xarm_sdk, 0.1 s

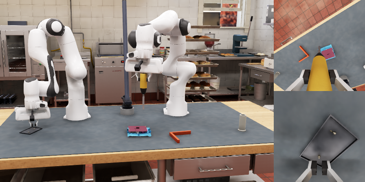R 280 -612 35, 0 0 -100, 11 -99 0, 10. L 591 15 356, 4 -2 -100, -50 -87 0, 37. Camera 2123 -259 612, -97 15 -20, 15 99 0
right.set_servo_cartesian([279.5, -612.3, 34.9, -180.0, 0.2, 6.4])
right.set_gripper_position(106)
left.set_servo_cartesian([591.4, 14.8, 355.9, 179.9, -2.5, -29.7])
left.set_gripper_position(389)

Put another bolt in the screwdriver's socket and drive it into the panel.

right.set_servo_cartesian([276.0, -611.9, 30.4, -179.9, 0.3, 6.4])
left.set_servo_cartesian([591.4, 14.8, 357.0, 179.9, -2.5, -29.7])
left.set_gripper_position(284)
